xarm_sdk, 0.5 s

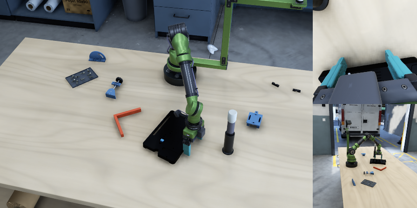R 456 157 20, 0 0 -100, 95 -32 0, 94. Camera 1487 334 1287, -68 -22 -70, -26 97 -5
arm.set_servo_cartesian([455.8, 156.7, 20.1, 179.9, 0.1, 71.3])
arm.set_gripper_position(850)

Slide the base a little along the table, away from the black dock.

arm.set_servo_cartesian([451.0, 145.3, 14.4, 179.9, 0.1, 71.3])
